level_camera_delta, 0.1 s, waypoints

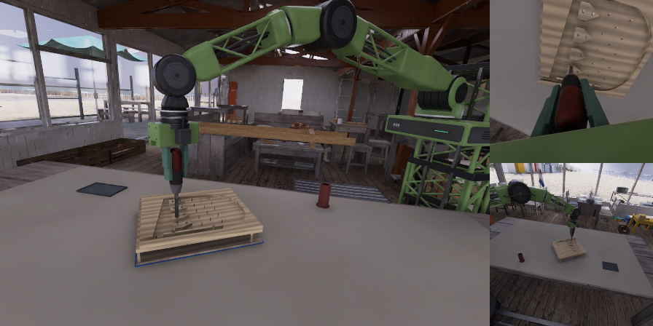R -163 207 577, 1 100 -1, 67 0 74, 32. Base. Camera 379, 1 26 96, 100 -5 0

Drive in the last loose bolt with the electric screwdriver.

R501499499500499501468 B500500500
